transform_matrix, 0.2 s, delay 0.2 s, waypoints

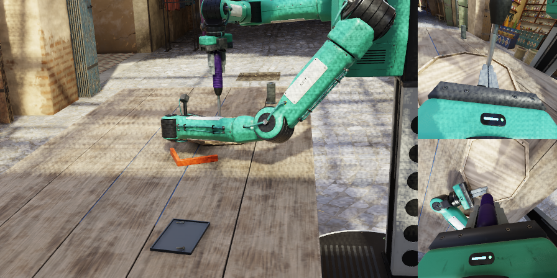R 543 -24 250, 0 0 -100, -71 -70 0, 33. L 547 -16 74, -63 -77 -9, -77 63 0, 1. Base. Camera 268 1773 589, 17 -94 -31, -99 -16 -5
right matrix: 0.703 -0.711 -0.004 0.543 -0.711 -0.703 0.005 -0.024 -0.006 -0.001 -1.000 0.250; gripper: 0.033
left matrix: -0.057 -0.775 -0.629 0.547 -0.073 0.632 -0.771 -0.016 0.996 0.002 -0.093 0.074; gripper: 0.001
base: 0.000 0.000 0.000

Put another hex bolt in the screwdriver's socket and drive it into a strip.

right matrix: 0.703 -0.711 -0.002 0.543 -0.711 -0.703 -0.001 -0.024 -0.001 0.002 -1.000 0.250; gripper: 0.023
left matrix: -0.056 -0.775 -0.630 0.547 -0.072 0.632 -0.771 -0.016 0.996 0.002 -0.091 0.074; gripper: 0.016
base: -0.001 0.001 0.000
